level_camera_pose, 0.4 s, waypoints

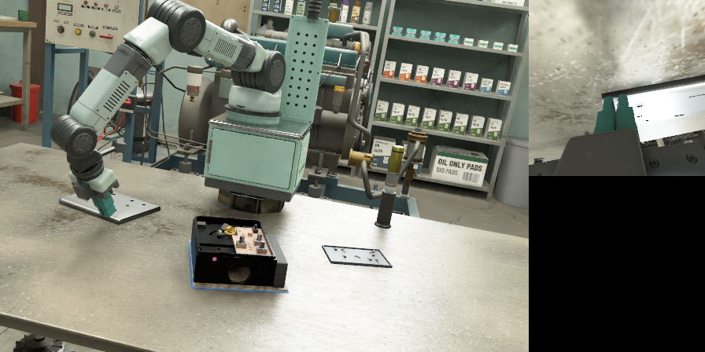R -308 463 1249, 23 85 48, -88 -2 47, 6. Camera 501, 4 26 97, 99 -14 0
R423616562523585548412498547006

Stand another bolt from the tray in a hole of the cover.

R423616563523585547411498546000
